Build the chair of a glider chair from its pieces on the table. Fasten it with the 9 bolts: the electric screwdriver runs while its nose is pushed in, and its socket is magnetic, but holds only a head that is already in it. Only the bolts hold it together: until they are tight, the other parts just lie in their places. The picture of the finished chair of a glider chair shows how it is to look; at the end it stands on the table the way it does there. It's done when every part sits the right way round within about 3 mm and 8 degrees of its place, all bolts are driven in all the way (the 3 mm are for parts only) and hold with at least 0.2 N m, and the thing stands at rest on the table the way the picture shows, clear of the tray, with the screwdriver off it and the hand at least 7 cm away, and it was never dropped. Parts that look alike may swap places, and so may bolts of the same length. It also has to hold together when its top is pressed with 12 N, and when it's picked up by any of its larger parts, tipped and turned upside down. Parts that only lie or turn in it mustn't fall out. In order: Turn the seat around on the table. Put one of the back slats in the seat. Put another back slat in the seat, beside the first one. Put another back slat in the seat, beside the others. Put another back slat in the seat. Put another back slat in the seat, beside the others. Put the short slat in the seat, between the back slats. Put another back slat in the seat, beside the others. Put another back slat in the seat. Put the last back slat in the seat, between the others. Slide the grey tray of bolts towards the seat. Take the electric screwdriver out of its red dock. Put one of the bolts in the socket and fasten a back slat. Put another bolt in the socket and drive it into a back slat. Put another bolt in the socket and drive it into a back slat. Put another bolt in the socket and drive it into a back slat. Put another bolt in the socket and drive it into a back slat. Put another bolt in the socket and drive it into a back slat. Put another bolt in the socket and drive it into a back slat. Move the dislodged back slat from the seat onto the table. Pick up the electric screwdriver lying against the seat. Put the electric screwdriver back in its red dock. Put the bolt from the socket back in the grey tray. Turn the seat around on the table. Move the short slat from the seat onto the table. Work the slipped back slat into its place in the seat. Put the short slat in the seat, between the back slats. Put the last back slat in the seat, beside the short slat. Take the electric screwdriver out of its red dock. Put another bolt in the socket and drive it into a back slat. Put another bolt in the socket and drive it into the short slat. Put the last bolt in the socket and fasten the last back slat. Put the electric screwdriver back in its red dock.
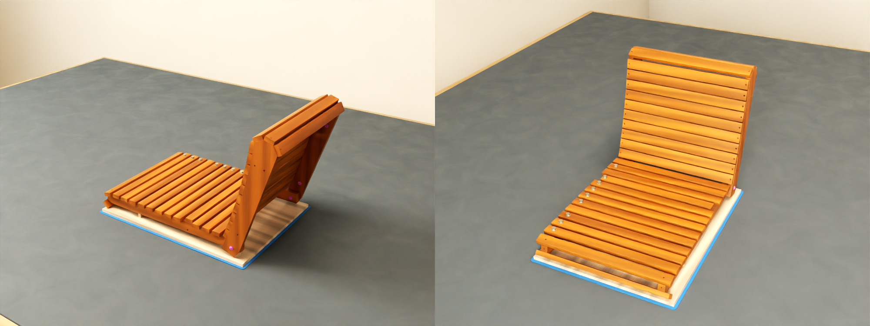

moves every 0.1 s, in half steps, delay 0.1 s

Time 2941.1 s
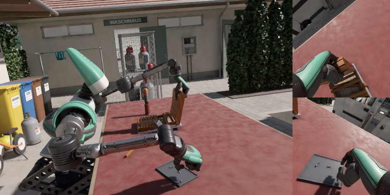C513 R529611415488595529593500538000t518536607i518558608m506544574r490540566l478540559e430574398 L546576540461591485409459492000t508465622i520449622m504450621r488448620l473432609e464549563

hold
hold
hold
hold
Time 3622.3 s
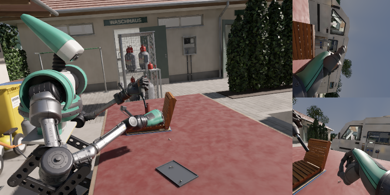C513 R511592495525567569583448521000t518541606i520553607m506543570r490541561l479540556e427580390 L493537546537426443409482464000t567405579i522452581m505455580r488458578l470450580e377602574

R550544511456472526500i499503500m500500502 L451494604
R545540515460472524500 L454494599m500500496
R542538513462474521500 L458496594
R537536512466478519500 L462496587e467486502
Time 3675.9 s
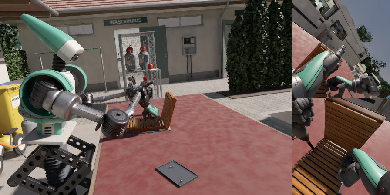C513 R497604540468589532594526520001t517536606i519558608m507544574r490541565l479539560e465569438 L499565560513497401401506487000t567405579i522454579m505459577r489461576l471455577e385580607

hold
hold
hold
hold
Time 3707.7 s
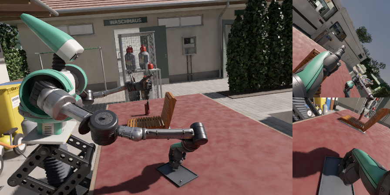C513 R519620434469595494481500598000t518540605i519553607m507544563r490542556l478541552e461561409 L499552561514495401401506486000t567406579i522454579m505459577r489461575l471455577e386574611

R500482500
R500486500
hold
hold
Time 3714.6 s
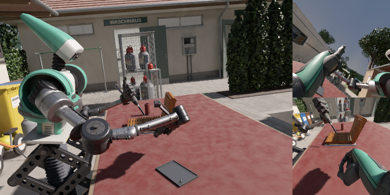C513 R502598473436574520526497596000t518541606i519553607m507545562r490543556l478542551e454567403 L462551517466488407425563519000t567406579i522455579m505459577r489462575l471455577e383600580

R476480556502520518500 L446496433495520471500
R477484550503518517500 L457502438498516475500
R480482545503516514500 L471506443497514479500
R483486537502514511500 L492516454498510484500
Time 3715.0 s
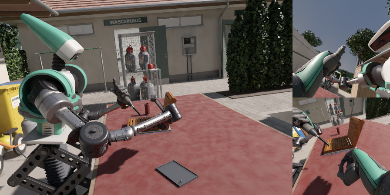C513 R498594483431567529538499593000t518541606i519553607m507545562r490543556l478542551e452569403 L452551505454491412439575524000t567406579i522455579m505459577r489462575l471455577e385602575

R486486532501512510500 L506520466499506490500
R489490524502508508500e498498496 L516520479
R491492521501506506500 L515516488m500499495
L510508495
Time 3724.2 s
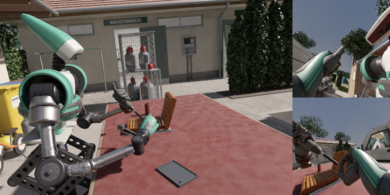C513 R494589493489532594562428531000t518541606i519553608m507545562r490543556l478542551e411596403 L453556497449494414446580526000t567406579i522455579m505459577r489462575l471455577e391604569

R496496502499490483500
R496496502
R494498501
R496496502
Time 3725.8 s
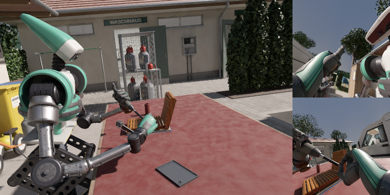C513 R493588494492530595573437526000t518541606i519553608m507545562r490543556l478542551e409595401 L453556497449494414447581526000t567406579i522455579m505459577r489462575l471456576e391604569

hold
hold
hold
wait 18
R499498502492494505500
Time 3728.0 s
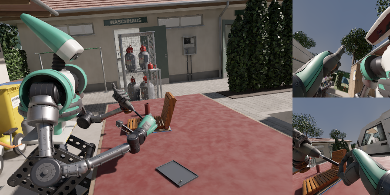C513 R493588494491529595574438526000t518541606i519553608m507545562r490543556l478542551e408594401 L453556497449494414447580526000t567406579i522455579m505459577r489462575l471456576e391604569

R498498503482484510500
R498496503475476512500e568446451
R501496503474474514500 Lr500500496
hold
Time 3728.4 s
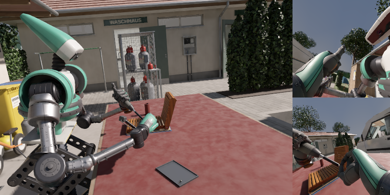C513 R493589494478540589574447541000t518541606i519553608m507545562r490543556l478542551e416589395 L453556497449494414446580526000t567406579i522455579m505459577r489462575l471456576e391604569

R497498501499498502500
R496498499499498502500 Lm500499495
R497496501487488506500
R502496501478480512500
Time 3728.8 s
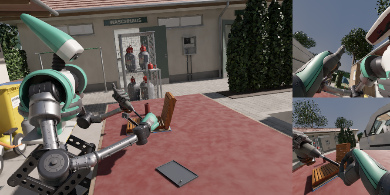C513 R492589494472543586573451548000t517541606i519552607m507545562r490543556l478542551e420585393 L453556497449494414446580526000t567406579i522455579m505459577r489463575l471456576e391604569

R503498502477478514500t504516490i504486489
Rt503516490i503486491
R498498499498500499500t503514492i503488493m500500501
R497500498505506496500t503512493i502490494r500499501
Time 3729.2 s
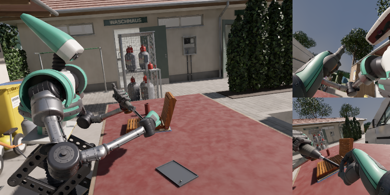C513 R492589494459550576570463562000t517542606i519551607m507545562r490543556l478542551e430579391 L453556497449494414446580526000t567406579i522455579m505459577r489463575l471456576e391604569

Rt503513492i503488492m500500502l500499501
hold
Rr500500501
hold
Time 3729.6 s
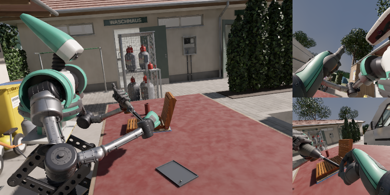C513 R492589494462549578570460559000t517542606i519551608m507545564r490542557l478541552e428580391 L453556497449493414446580526000t567406579i522455579m505459577r489463575l471456576e391604569

Rt503514491l501500500
Ri503487491
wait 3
Rt503515490
hold
hold
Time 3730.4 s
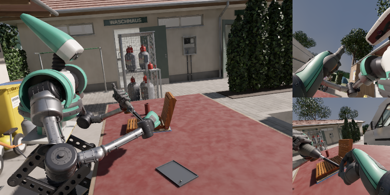C513 R492589494462549578570460559000t517543606i519551608m507545564r490542558l478541552e428580391 L453556497449493414446580526000t567406579i522455579m505459577r489463575l471456576e391604569

Rt503514491
hold
Ri503487491
Rt503513491
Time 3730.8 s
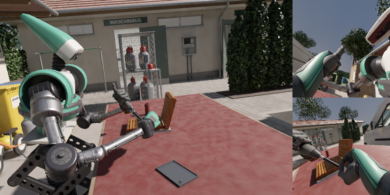C513 R492589494462549578570460559000t517543607i519551608m507545564r490542558l478541552e428580391 L453556497449493414446580526000t567406579i522455579m505459577r489463575l471456576e391604569

hold
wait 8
R499500502t503512492i503488492m500499501l500500501
Rt502506495i501494495m500500502r500499502l501499502
Rt501498499i500503499m499499506r500498504l500499503
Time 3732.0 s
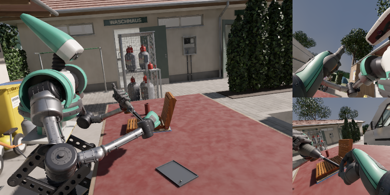C513 R492589494462549578570460559000t517543607i519551608m507545564r490542558l478541552e428580391 L453556497449493414446580526000t567406579i522455579m505459577r489463575l471456576e391604569

Rt501493500i499507500m499499504r500498507l501498506
Rm500499507l500499505
Rm500500505r500500504
Rm500499503
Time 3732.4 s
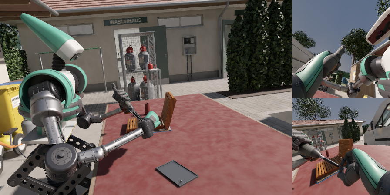C513 R492589494462549578570460559000t517538606i519557607m506543570r490540564l479539558e428580391 L453556497449493414446580526000t567406579i522455579m505459577r489463575l471456576e391604569

Rm500500502r500500501l500500501
R501498496 L496494502
R506492487m500501501 L491486511501498498500
R510480480498502499500 L490482522501496503500
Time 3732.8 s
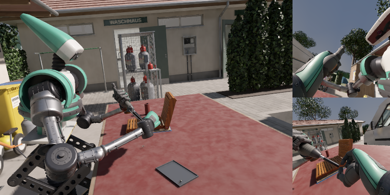C513 R492589494462549578570460559000t517536607i518558608m506543574r490540566l479539560e428580391 L453556497449493414446580526000t567406579i522455579m505459577r489463575l471456576e391604569

R513462484494506498500e510468478 L506484538503492509500
R514452500485512497500 L525488552503488517500
R514454523473520494500 L543492566505484522500e487486542
R510464543464526493500 L553498573507482526500
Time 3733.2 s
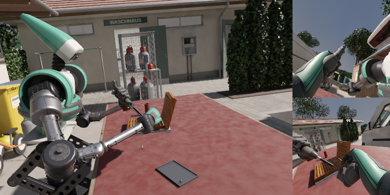C513 R495583491466553577572462558000t517536607i518558608m506544574r490540566l479539560e430574387 L454553504454492412440576524000t567406579i522455579m505459577r489463575l471456576e388603574

R508474558459530493500 L561498575506482528500
R507484562458530491500e566450517 L562498577506480528500
R508492565457532489500 L561496575506480528500
R509500563457534489500 L561496575507480529500
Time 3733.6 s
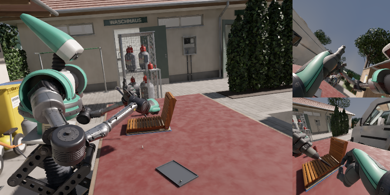C513 R497578501482574565581474552000t517536607i518558608m506544574r490540566l479539560e440563387 L466552519468487406423562518000t567406579i522455579m505459577r489463575l471456576e386599582

R509504566458534491500 L562496574507480529500
R511510567458534491500 L562498574507480529500e504466553
R510516569456534490500 L562500574507480529500
R508522568456532490500 L562498574507480529500
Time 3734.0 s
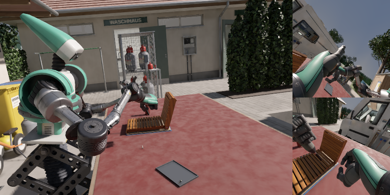C513 R500580513499590544590482539000t517536607i518558608m506544574r490540566l479539560e455565403 L480552533483487402411544509000t567406579i522455579m505459577r489463575l471456576e387594591

R506526564456530490500 L560498573506480528500
R506530561459528493500 L557498571507480526500
R504534555462526492500e531482621 L551498564508482524500
R505536551467524493500 L545500558507484522500
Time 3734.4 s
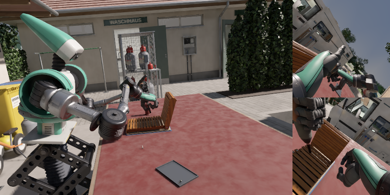C513 R503585524511598516596485524000t517536607i518558608m506544574r490540566l479539560e466564428 L493552548499489401403525498000t567406579i522455579m505459577r489463575l471456576e389587600

R505538544470522495500 L541506551506486520500
R504536538476518496500 L535512542505488518500e504464527
R503534528481514497500 L524518530504490512500
R501530520486510496500 L514522519503492507500
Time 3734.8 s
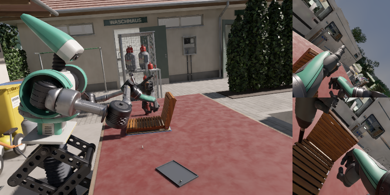C513 R504592533515599493598486512000t517536607i518558608m506544574r490540566l479539560e468562448 L502554559510493401401511490000t567406579i522455579m505459577r489463575l471456576e391579607

R500528512492506497500 L506526506502496504500
R500520507496502499500 L502520501i500500496
R501510503498500499500 L499510497
hold
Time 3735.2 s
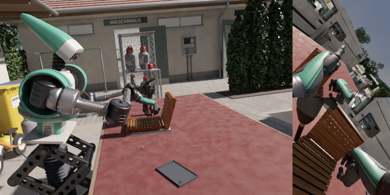C513 R505598535516598485599485508000t517536607i518558608m506544574r490540566l479539560e466562455 L504559561513494401401508486000t567406579i522455579m505459577r489463575l471456576e390579607

R498498499 L498498499503500502500
hold
hold
hold
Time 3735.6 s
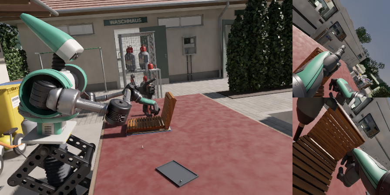C513 R505598535517597485598484509000t517536607i518558608m506544574r490540566l479539560e466562455 L504560561513495401401507486000t567406579i522455579m505459577r489463575l471456576e390579607

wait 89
R498500496 L500496500
R499500483 L500492500
R501502465501500503500 L498486499
R503504445502500504500 L498482499
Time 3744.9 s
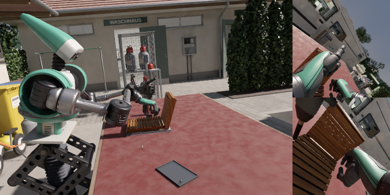C513 R505598534517598485598485509000t517536607i518558608m506544574r490540566l479539560e466562454 L504559561513495401401507487000t567406579i522455579m505459577r489463575l471456576e390579607

R503506430504498505500e506508425 L498478499
R504508414506498506500 L498476499
R505508405506498506500 L498474499
R503508397506498506500 L500474500
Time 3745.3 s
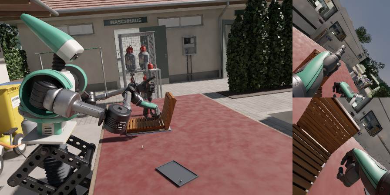C513 R506600519513598489599488509000t517536607i518558608m506544574r490540566l479539560e467564440 L504555561513495401401507486000t567406579i522455579m505459577r489463575l471456576e391577609

R502508394506498506500e479496390 L498476499500500500500
R502508394506498509500 L498478499
R503506397505498508500 L498480499
R503506397505498508500 L500482500
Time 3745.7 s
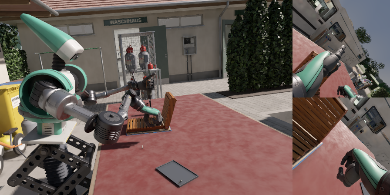C513 R506602498509599493599492511000t517536607i518558608m506544574r490540566l479539560e463564417 L504551561513494401401507486000t567406579i522455579m505459577r489463575l471456576e391575610

R504506400505498508500 L500486500
R505506405506500506500e453474412 L498488499
R505508412506500506500 L498490499
R504508424504498505500
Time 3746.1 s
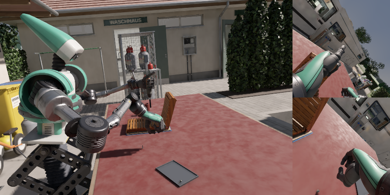C513 R507603479505600497599495511000t517536607i518558608m506544574r490540566l479539560e453561398 L504548561513494401401507486000t567406579i522455579m505459577r489463575l471456576e391574611

R503506433504498505500
R504502443502498504500
R501502451502500504500
R501502462502500504500
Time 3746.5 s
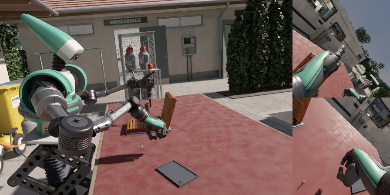C513 R507604466502600499599498513000t517536607i518558608m506544574r490540566l479539560e445556387 L504548561513494401401507486000t567406579i522455579m505459577r489463575l471456576e392574611

R501502472
R501500484
hold
hold
